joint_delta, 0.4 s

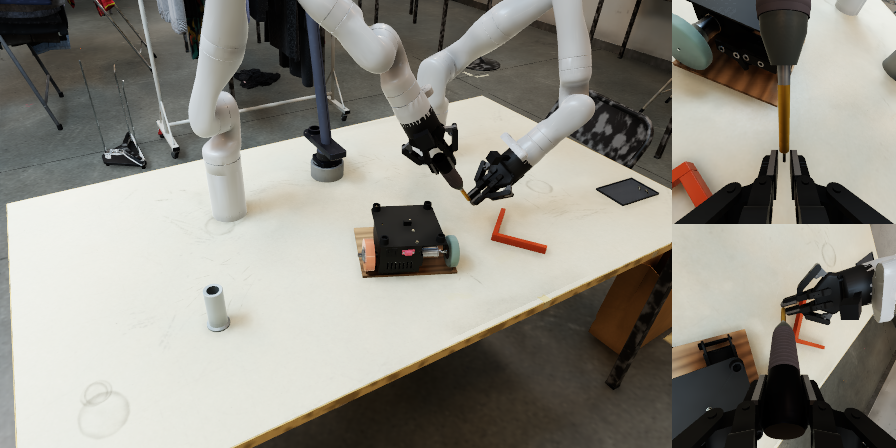R joints 17 24 -34 108 1 22 99, 405 83 221, 18 49 -85, 53 68 51, 33. L joints -25 45 -15 113 -31 52 129, 388 238 73, -23 -63 -74, -97 10 22, 12. Camera 1190 -627 787, -71 39 -59, 48 88 1

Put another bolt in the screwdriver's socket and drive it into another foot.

R482482489491495531507490 L483455516515497498475500
